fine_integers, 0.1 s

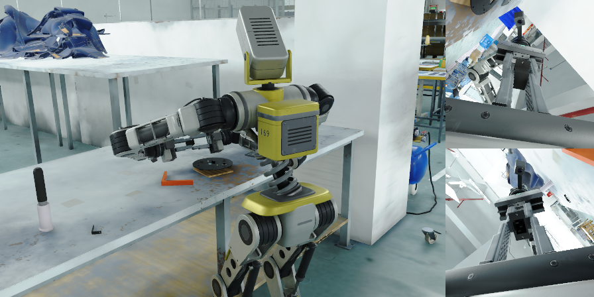R 469 74 166, 0 100 0, -50 0 -87, 34. L 469 98 166, 0 -100 0, 50 0 87, 19. Base. Camera -1167 860 649, 84 -47 -27, -50 -87 -3
46894,7366,16599,-15287,4137,4073,3369,46878,9813,16581,15344,4074,-4095,1881,0,0,0

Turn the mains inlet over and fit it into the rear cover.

46893,7345,16603,-15285,4136,4072,0,46878,9812,16584,15343,4074,-4093,40,2,0,0
